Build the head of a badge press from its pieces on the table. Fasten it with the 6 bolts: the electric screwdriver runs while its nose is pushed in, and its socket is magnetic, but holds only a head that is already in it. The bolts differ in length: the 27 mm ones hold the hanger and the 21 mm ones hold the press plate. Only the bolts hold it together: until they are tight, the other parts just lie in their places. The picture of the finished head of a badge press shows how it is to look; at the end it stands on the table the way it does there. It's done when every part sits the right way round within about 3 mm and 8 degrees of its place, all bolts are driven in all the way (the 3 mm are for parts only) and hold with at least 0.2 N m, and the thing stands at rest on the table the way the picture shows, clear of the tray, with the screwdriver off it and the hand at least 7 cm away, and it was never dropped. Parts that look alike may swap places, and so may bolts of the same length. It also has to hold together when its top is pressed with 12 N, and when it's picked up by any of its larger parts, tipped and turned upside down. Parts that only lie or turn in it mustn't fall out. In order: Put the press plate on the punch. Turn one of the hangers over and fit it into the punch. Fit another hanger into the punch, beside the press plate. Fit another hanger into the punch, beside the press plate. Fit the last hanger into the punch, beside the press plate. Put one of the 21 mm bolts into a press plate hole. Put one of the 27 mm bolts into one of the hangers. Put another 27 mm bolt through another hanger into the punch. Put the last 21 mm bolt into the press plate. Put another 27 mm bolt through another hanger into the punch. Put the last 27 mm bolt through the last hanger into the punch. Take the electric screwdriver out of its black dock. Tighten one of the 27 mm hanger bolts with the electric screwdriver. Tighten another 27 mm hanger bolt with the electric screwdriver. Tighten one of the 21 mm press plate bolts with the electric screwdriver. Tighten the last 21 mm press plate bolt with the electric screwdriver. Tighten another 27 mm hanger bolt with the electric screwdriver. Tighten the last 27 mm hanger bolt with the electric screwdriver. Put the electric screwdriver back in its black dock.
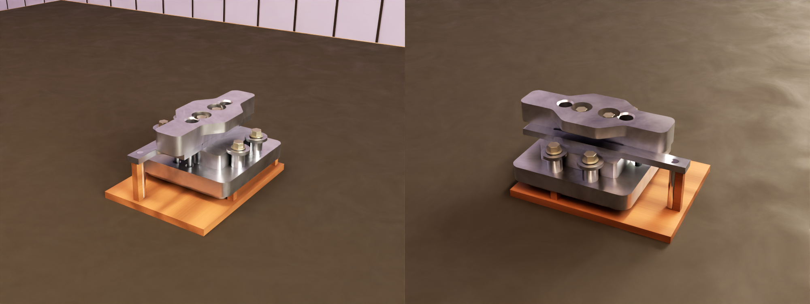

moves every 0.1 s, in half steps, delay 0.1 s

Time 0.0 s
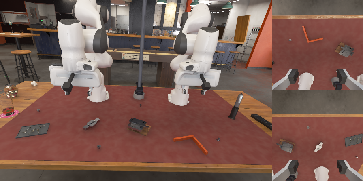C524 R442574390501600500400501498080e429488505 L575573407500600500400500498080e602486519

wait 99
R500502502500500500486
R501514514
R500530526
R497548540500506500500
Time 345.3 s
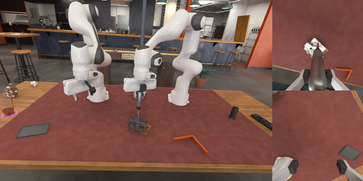C524 R433599431501600500431501428080e406488530 L512599444501600500593499537031e588489514

hold
hold
hold
hold
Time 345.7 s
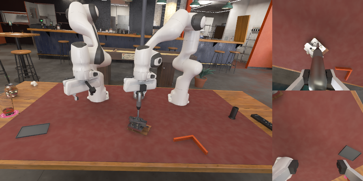C524 R433599431501600500431501428080e406488530 L512599444501600500593499537031e588489514

hold
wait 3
L500502500
L502492500
L500476500
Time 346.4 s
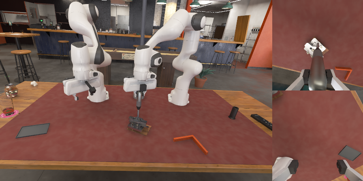C524 R433599431501600500431501428080e406488530 L512599444501600500593499537031e588489514

L500464500
L496448496
L495452486
L489470467
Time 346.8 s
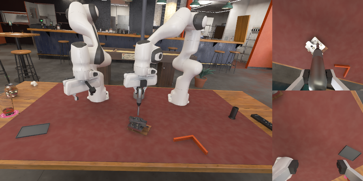C524 R433599431501600500431501428080e406488530 L512591443501600500593500537031e591488516

L486490453
L489506461
L496512478
L499508492
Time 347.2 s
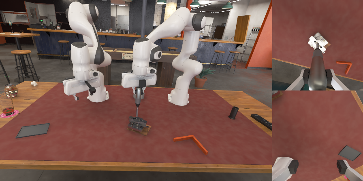C524 R433599431501600500431501428080e406488530 L510590436501600500593499537031e588489512

R500500500
L498498500
hold
hold
hold
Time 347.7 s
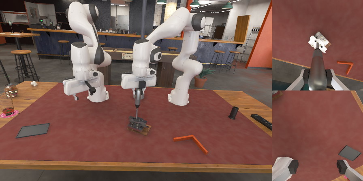C524 R433599431501600500431501428080e406488530 L509591435501600500593500537031e587490512

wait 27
L500500500
L500504498
L500506498
hold
L498502500
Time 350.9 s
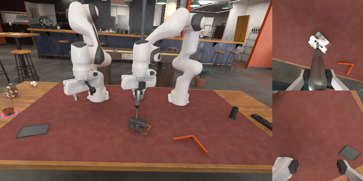C524 R433599431501600500431501428080e406488530 L509592435501600500593499537031e586490511

L500504500
L500506502
L500506502
L500506500
